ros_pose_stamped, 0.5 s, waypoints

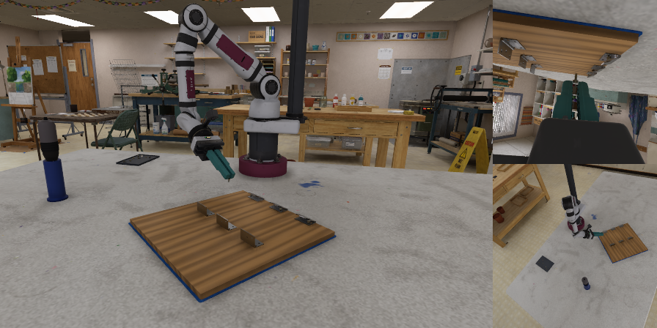R 301 -45 73, 57 66 -48, -77 63 -5, 5. Camera 1015 151 295, -95 -20 -26, -21 98 2
pose: {position: {x: 0.3008, y: -0.0448, z: 0.0735}, orientation: {x: -0.380, y: 0.772, z: 0.199, w: 0.470}}
gripper: {position: 0.0054}

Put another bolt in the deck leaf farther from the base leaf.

pose: {position: {x: 0.3074, y: 0.0269, z: 0.0502}, orientation: {x: -0.405, y: 0.701, z: 0.289, w: 0.512}}
gripper: {position: 0.0065}
